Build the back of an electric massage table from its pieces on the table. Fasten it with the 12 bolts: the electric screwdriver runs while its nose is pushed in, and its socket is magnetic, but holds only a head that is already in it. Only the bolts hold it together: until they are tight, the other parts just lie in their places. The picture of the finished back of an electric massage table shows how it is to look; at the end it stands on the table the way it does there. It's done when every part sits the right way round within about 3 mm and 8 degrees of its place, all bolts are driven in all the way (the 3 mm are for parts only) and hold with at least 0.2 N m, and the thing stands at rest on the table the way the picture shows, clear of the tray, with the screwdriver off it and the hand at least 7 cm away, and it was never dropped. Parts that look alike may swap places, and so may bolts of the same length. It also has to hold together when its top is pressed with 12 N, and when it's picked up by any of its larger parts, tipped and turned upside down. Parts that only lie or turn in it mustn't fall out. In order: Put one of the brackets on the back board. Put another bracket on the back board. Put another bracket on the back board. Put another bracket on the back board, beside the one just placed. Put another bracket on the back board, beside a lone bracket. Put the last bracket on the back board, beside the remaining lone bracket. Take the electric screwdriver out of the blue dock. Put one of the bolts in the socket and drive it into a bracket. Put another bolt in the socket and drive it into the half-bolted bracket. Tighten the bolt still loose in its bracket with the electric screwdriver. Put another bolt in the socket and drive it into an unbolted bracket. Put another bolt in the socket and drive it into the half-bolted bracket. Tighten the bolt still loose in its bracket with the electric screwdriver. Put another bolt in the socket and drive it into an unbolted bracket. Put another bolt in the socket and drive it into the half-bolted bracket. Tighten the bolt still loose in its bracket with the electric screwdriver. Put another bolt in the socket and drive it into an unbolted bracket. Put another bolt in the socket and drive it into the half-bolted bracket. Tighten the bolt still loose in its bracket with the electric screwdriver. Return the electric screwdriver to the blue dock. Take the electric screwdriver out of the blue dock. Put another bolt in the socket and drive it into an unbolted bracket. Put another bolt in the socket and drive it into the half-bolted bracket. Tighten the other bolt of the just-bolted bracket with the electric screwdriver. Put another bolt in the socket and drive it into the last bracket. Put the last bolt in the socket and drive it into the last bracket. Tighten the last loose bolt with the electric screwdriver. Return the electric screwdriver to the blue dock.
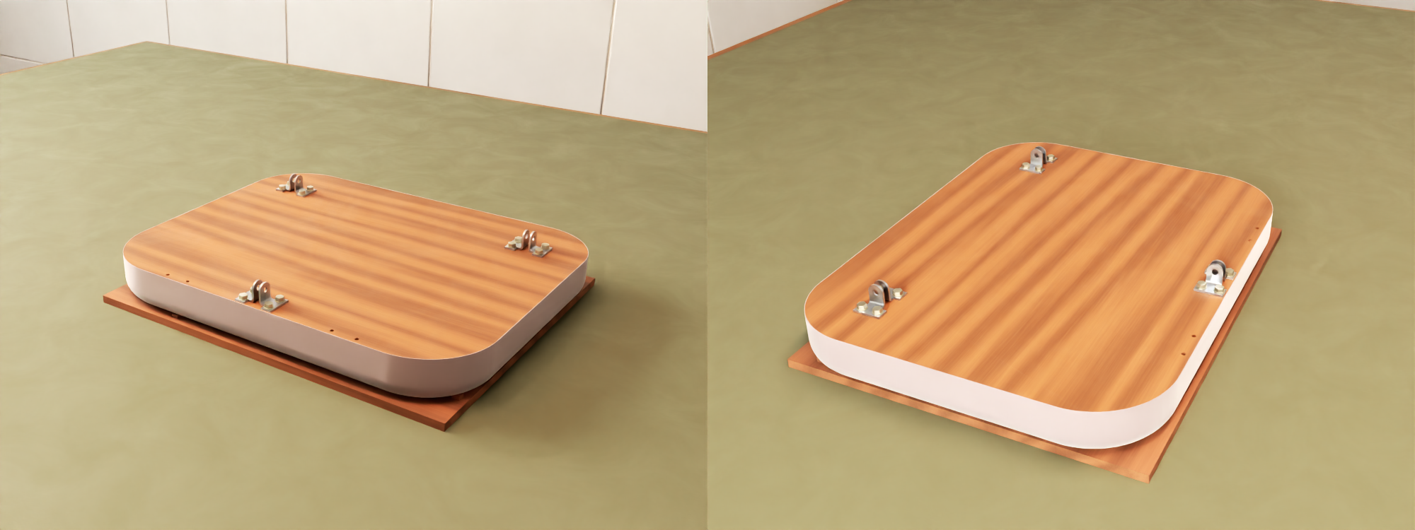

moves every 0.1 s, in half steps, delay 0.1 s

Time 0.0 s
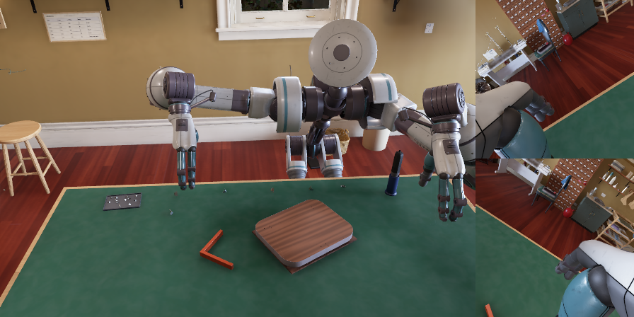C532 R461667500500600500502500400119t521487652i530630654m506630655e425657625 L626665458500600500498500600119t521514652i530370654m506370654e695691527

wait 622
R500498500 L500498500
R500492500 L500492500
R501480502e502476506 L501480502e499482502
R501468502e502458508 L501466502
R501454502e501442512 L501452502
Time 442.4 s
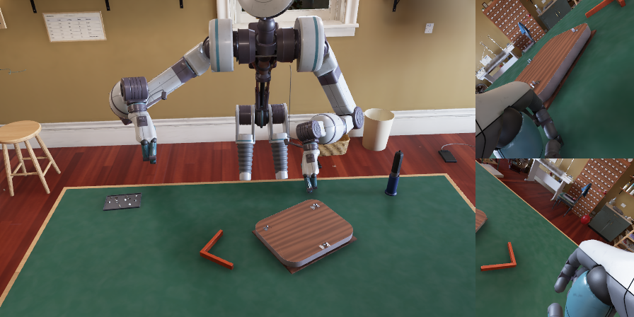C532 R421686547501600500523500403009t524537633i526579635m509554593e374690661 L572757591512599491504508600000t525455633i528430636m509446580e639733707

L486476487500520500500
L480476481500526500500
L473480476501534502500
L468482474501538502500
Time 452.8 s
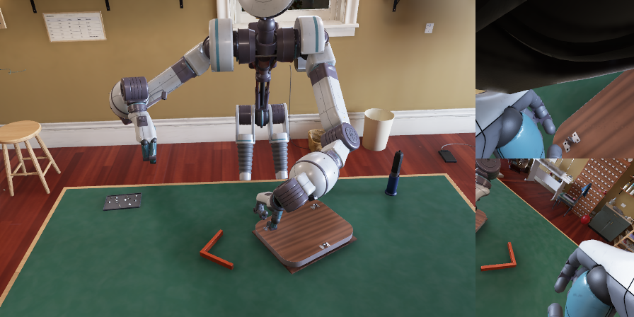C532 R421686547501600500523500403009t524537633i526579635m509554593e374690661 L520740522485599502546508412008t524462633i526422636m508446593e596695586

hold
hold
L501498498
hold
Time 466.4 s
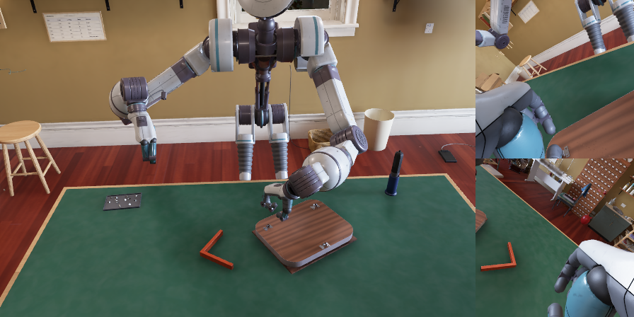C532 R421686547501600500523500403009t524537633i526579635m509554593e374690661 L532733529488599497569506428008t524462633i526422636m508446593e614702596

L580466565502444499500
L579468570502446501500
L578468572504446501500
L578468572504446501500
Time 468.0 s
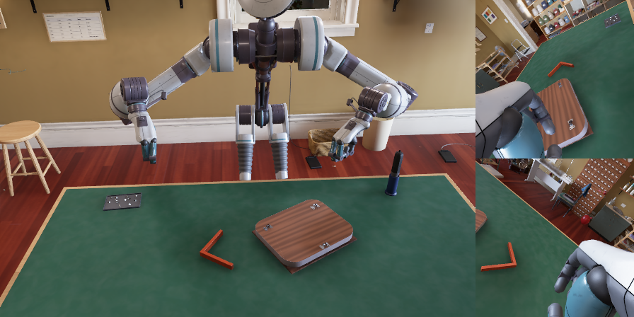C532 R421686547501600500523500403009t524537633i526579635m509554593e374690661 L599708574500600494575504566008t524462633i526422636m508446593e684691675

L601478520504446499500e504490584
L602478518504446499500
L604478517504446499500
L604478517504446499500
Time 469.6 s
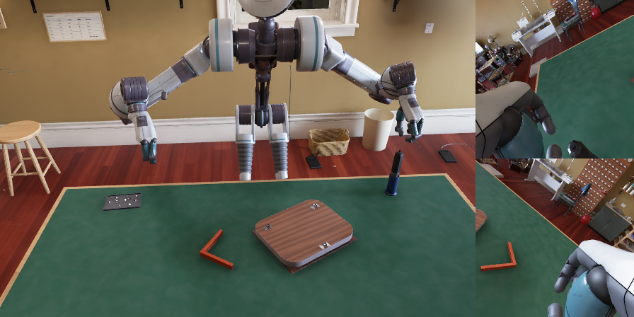C532 R421686547501600500523500403009t524537633i526579635m509554593e374690661 L659696588500600500471500596008t524462633i526422636m508446593e678697710

hold
Lt500502503i499496504m500500503
Lt500514513i499483515m499496521
Lt501532520i500464519m498479546
Lt501542515i504461512m500442555
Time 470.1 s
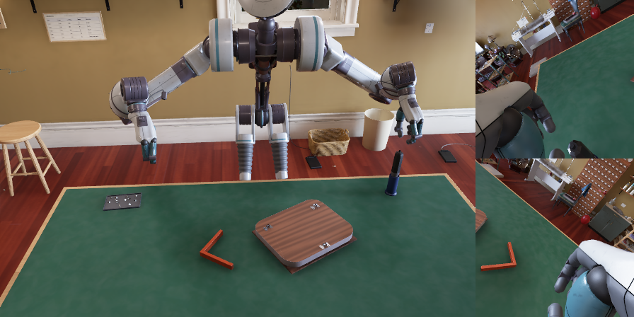C532 R421686547501600500523500403009t524537633i526579635m509554593e374690661 L659696588500600500472500596036t525478648i525401652m507442618e678697710

Lt500534505i506473503m502430537
Lt497518499i507489500
Lt496508498i505493499m501476500
hold
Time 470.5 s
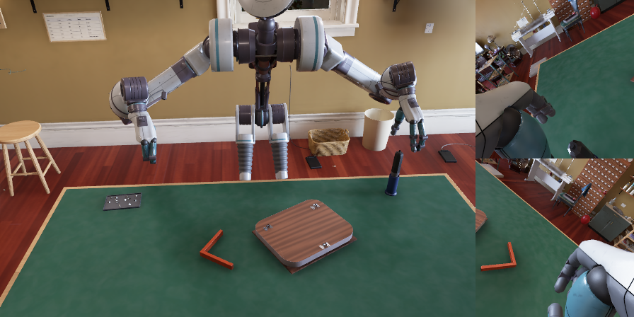C532 R421686547501600500523500403009t524537633i526579635m509554593e374690661 L659696588500600500472500596117t523511653i532374655m509374655e678697710

Li501497499
Lm500499500
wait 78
L498502501t500498501i500505501m500503500
L496506499t500495501i500508501m500506500
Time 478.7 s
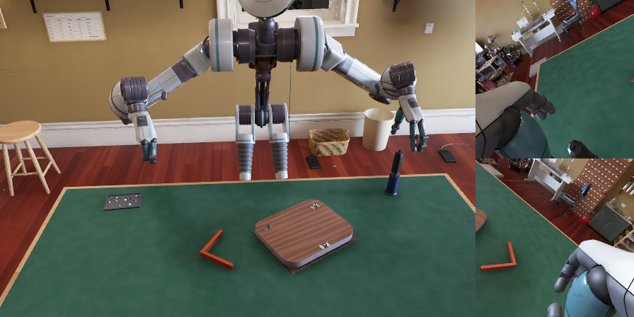C532 R421686547501600500523500403009t524537633i526579635m509554593e374690661 L659696588500600500472500596119t521513652i534370654m509370655e678697710

L491512496498500501500t500492501i500510500m500509500
L488522495496500499500t500490501i500510500m500510500
L486536495496500499500t500489501i500510500m500511500
L487550497496500499500t500492500i500510500m500511500
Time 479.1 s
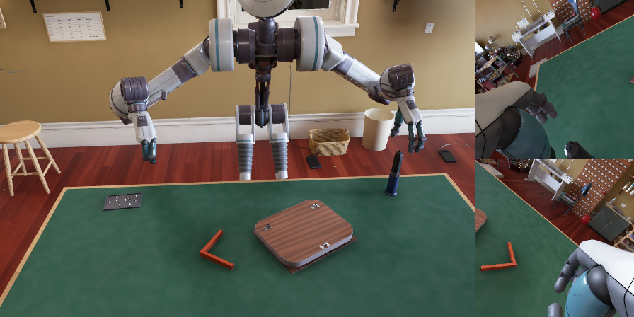C532 R421686547501600500523500403009t524537633i526579635m509554593e374690661 L658698587500600498472502596105t521506653i534383655m509379654e676698711

L489560499496500499500i500510500m500511500
L494570500t500498498i500510500m500510500
L498574499t500495499i500511500m500510500
L500576500t500492500i500505500m500511500
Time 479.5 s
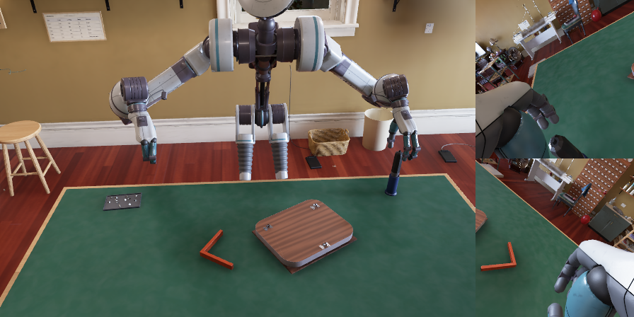C532 R421686547501600500523500403009t524537633i526579635m509554593e374690661 L656712587501600496471504596080t522496653i534397655m509395654e669705718

L500572500t500490500i500505500m500505500
L500562500t500489500m500504500
L500550500t500499500i500501500m500501500
L500538500t500497500i500503500m500504500
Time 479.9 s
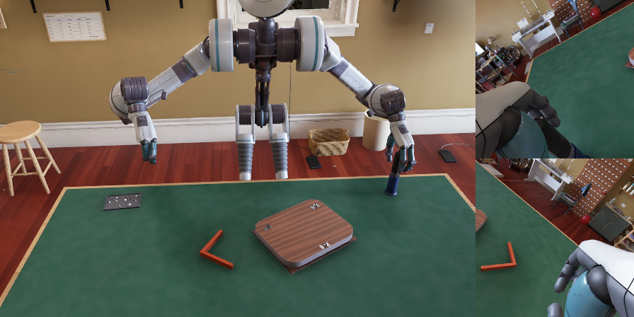C532 R421686547501600500523500403009t524537633i526579635m509554593e374690661 L656725587501600496471504596063t522486653i534403655m509402655e665708721

L500526500t500495500i500504500m500504499
L500516500
L500512500t500497500i500498500m500498500
L500508500
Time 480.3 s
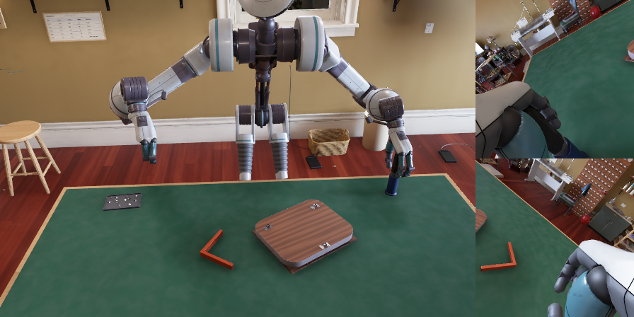C532 R421686547501600500523500403009t524537633i526579635m509554593e374690661 L656731587501600496471504596054t522481653i534407655m509406654e662709723

hold
L501502502
hold
L500502500
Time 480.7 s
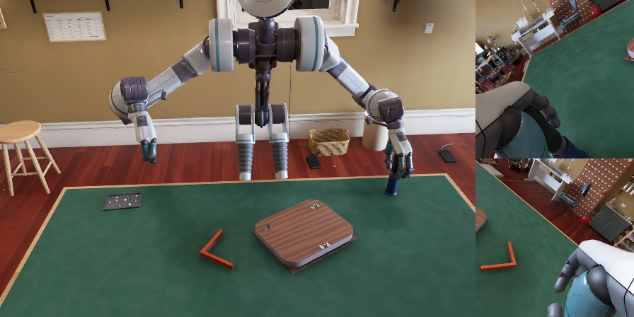C532 R421686547501600500523500403009t524537633i526579635m509554593e374690661 L656732587501600496471504596056t522481653i534404655m509404654e662710723

hold
Le487514499
hold
hold
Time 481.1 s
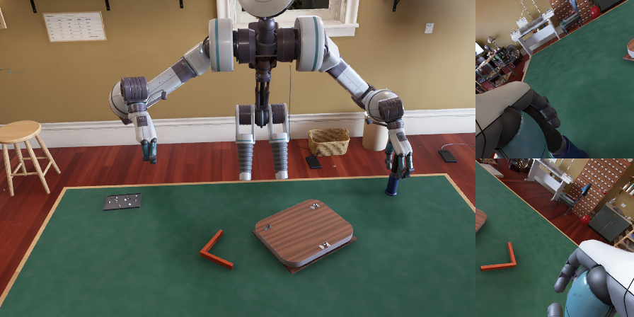C532 R421686547501600500523500403009t524537633i526579635m509554593e374690661 L656732587501600496471504596056t522481653i534404655m509404654e661711723

L500502500
hold
L500504500
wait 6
Lt500498500i500502500m500501500
Lt500495500i500505500m500505500
Li500505500
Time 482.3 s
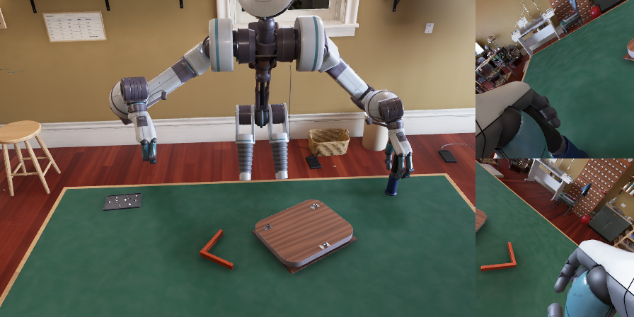C532 R421686547501600500523500403009t524537633i526579635m509554593e374690661 L656732587501600496471504596055t522480653i534405655m509404654e660711723

Lt499496500i500505500m500505500
Lt499496500i500505500m500504500
Li500505500m500504500
Lt500496500i500505500m501504500
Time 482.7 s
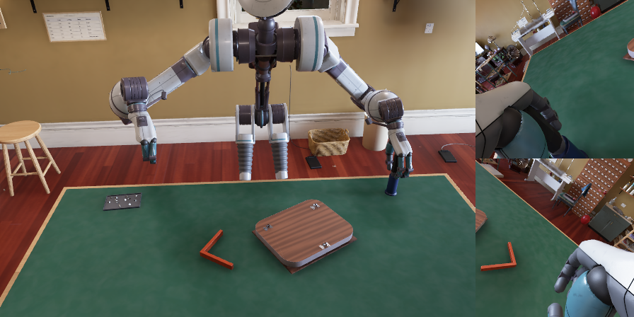C532 R421686547501600500523500403009t524537633i526579635m509554593e374690661 L656732587501600496471504596044t521475653i534411655m509410654e660711723

Lt500496500i500505500m501504500
Lt500496500i500505500m500504500
Lt500496500i500505500m500505500
Lt500496500i500501500m500505500
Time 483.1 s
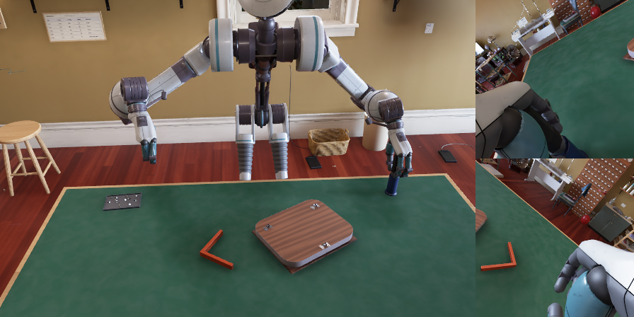C532 R421686547501600500523500403009t524537633i526579635m509554593e374690661 L656732587501600496471504596033t521470653i534417655m509416654e660711723

Lt500495500m500505500
Lt500495500m500499500
Lt500495500
Lt500496499i500504499m500504499
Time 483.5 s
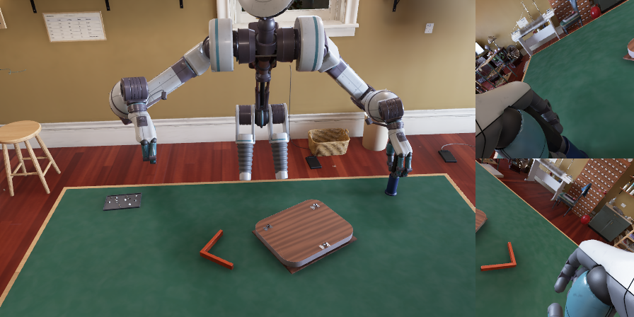C532 R421686547501600500523500403009t524537633i526579635m509554593e374690661 L656732587501600496471504596027t521465654i534417655m509417655e660711723

Lt501486496i499510498m499510497
Lt502477492i498514496m499515495
Lt503474491i498515495m499515494
Lt503473491
Li498514496m499515495
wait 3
L501496502
L501488502
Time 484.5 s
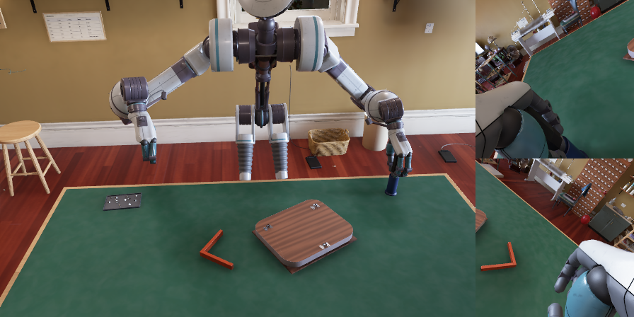C532 R421686547501600500523500403009t524537633i526579635m509554593e374690661 L656732586501600496472504596023t522463653i534420655m508420655e660711723

L499472502
L499454502t502473491m500514494
L500434500
L502424499
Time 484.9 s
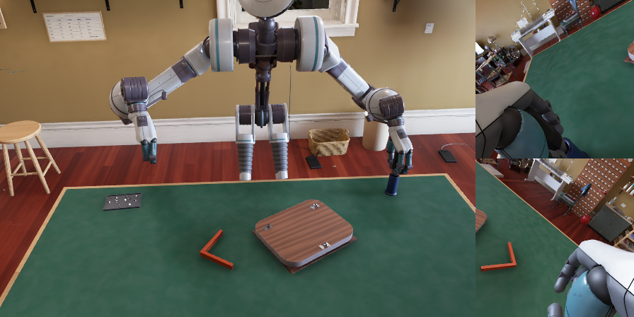C532 R421686547501600500523500403009t524537633i526579635m509554593e374690661 L656726587501600496471504596023t522464653i534420655m509420655e663710721

L501418498
L500418500
L500422500
L500436500
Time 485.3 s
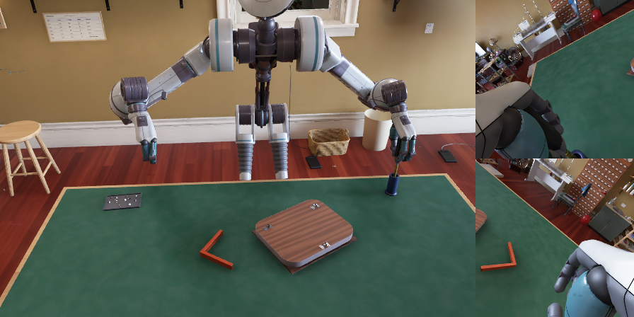C532 R421686547501600500523500403009t524537633i526579635m509554593e374690661 L656710587501600496471504596023t522464653i534420655m509420655e670705715

L500452500
L500468500
L500482500
hold
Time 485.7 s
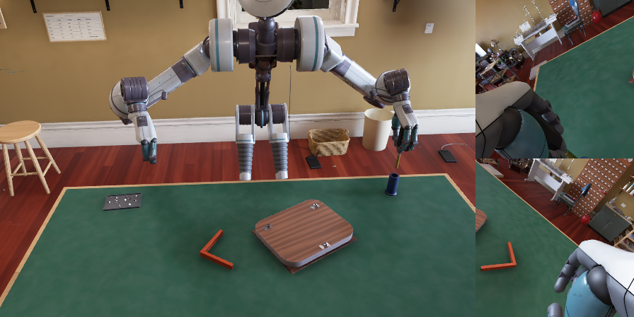C532 R421686547501600500523500403009t524537633i526579635m509554593e374690661 L656701587501600496472504596023t522464653i534420655m509420655e673702712

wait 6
L500498500
hold
hold
hold
L500498500
hold
hold
hold
hold
hold
Lt501473491
hold
hold
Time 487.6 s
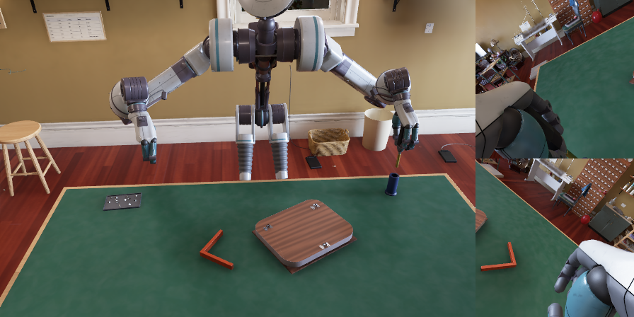C532 R421686547501600500523500403009t524537633i526579635m509554593e374690661 L656701587501600496471504596023t522464653i534420655m509420655e673702712

hold
hold
Lt502473491
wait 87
Lm499515493
hold
hold
hold
hold
hold
hold
hold
hold
Lt501473491
hold
hold
hold
hold
hold
hold
hold
hold
hold
hold
hold
hold
hold
hold
hold
hold
hold
hold
hold
hold
hold
hold
hold
hold
hold
hold
hold
hold
hold
hold
hold
hold
hold
hold
hold
hold
hold
hold
hold
hold
hold
hold
hold
hold
hold
hold
hold
R496502501502502499500t500503500i500497500
R489508505504510499500t500501500i500499500
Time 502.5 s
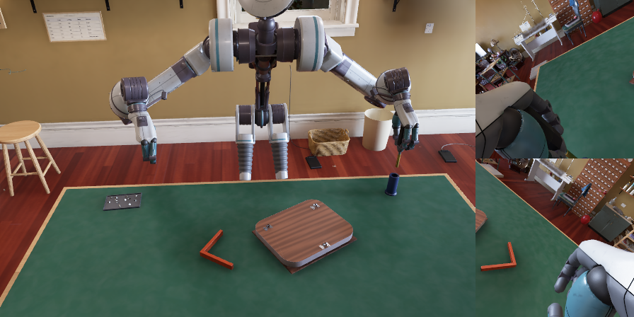C532 R421686547501600500523500403009t524537633i526579635m509554593e374690661 L656701587501600496471504596023t521464653i534420655m509420655e673702712

R478518512508520498500t500503499i500497499m500500498
R466534520512532497500t500504498i501496498m500499496e502514524
R454548527514544496500 Lm500514494
R444564532517554495500t500503499i500497499m500500496
